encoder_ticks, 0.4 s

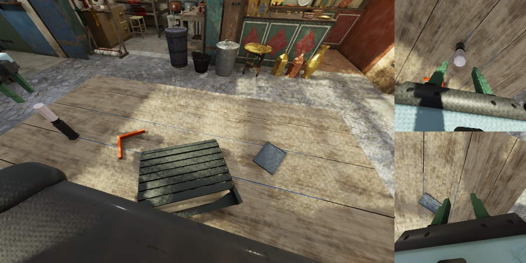R joints 96 74 -49 108 -89 112 -86, 432 -441 257, -1 0 -100, -89 -46 1, 46. L joints 132 71 -93 38 -97 101 -97, 429 750 259, -1 1 -100, 89 46 0, 56. Torso joints 404. Base. Head 15 50. Camera 189 20 544, 62 17 -77, 26 -97 0
3137,2894,1490,3277,1038,3317,1072,46,3554,2858,991,2482,949,3201,949,56,404,0,0,2048,2218,2618

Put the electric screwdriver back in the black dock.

done
